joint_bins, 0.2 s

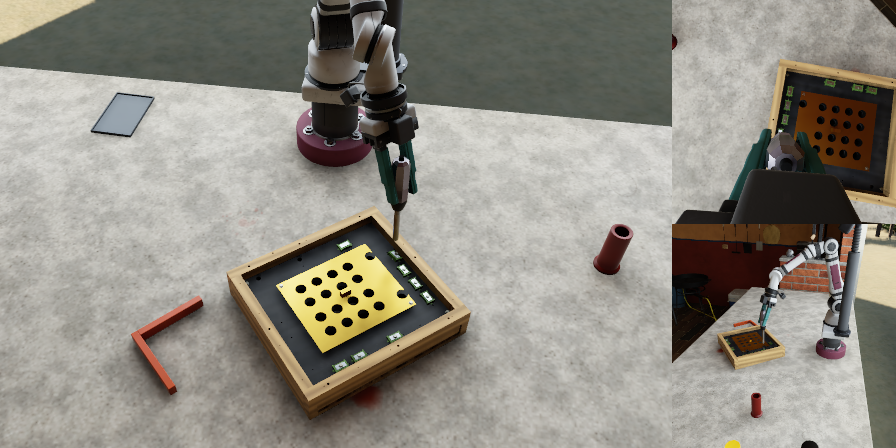R joints -19 8 117 3 44 -48, 362 163 218, 24 25 -94, 70 -71 -1, 29. Camera 1135 170 966, -67 -10 -73, -15 99 0

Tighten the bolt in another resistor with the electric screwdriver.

128 128 128 128 128 128 0
